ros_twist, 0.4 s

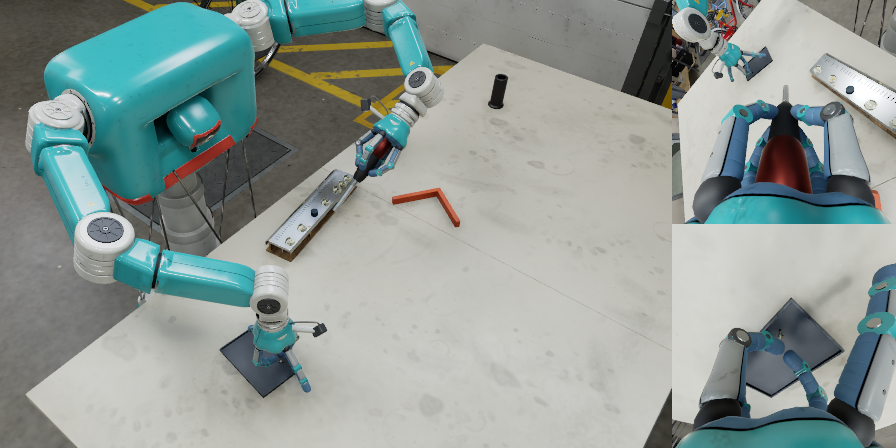R 567 -234 23, 0 0 -100, -19 -98 0, 4, tips 0 -9 111, 96 0 108, 0 9 111, -90 0 114. L 488 158 225, -12 -78 -61, -99 6 13, 22, tips 0 19 121, 18 0 122, 0 -17 121, -18 0 121. Base. Camera 1098 -713 1091, -45 56 -70, 78 63 0

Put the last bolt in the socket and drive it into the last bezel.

right_twist: {linear: {x: 0.002, y: 0.005, z: 0.000}, angular: {x: 0.01, y: 0.04, z: -1.04}}
right_gripper: {position: 0.004}
right_thumb: {thumb_x: 0.000, thumb_y: 0.000, thumb_z: 0.000}
right_index: {index_x: 0.000, index_y: 0.000, index_z: 0.000}
right_middle: {middle_x: 0.000, middle_y: 0.000, middle_z: 0.000}
right_ring: {ring_x: 0.000, ring_y: 0.000, ring_z: 0.000}
left_twist: {linear: {x: 0.000, y: 0.000, z: 0.000}, angular: {x: 0.00, y: 0.00, z: 0.00}}
left_gripper: {position: 0.008}
left_thumb: {thumb_x: 0.000, thumb_y: 0.000, thumb_z: 0.000}
left_index: {index_x: 0.000, index_y: 0.000, index_z: 0.000}
left_middle: {middle_x: 0.000, middle_y: 0.000, middle_z: 0.000}
left_ring: {ring_x: 0.000, ring_y: 0.000, ring_z: 0.000}
cmd_vel: {linear: {x: 0.000, y: 0.000}, angular: {z: 0.000}}
